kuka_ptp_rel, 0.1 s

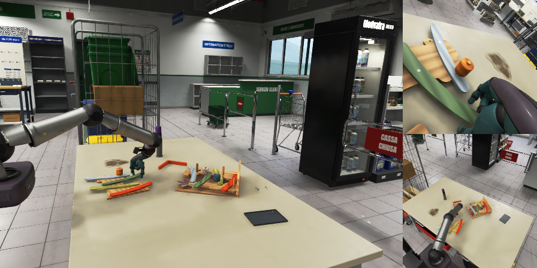R joints -22 76 -1 40 38 77 -116, 596 324 19, -1 0 -100, -55 83 0, 28, tips 15 17 124, 15 76 125, 6 44 74, -10 40 66, -21 39 60. Torso joints 643. Base. Camera 364 -1121 573, 37 90 -22, 93 -38 3

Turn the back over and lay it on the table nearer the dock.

; hold
